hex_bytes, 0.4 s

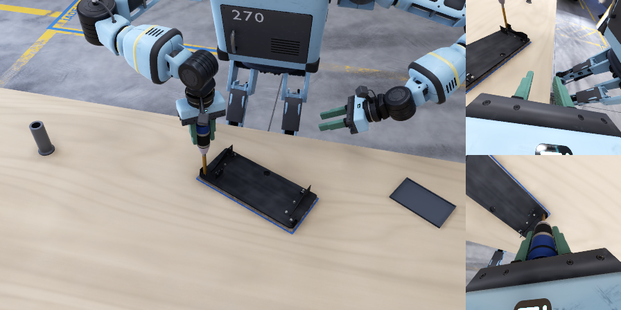R -73 793 821, 0 100 -1, -94 0 -35, 36. L 266 843 940, -86 48 20, 22 0 97, 40. Base. Camera 959, 0 72 69, 100 -1 0

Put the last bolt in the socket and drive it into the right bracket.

810812815800800800FFC800800800800800800A37800800800
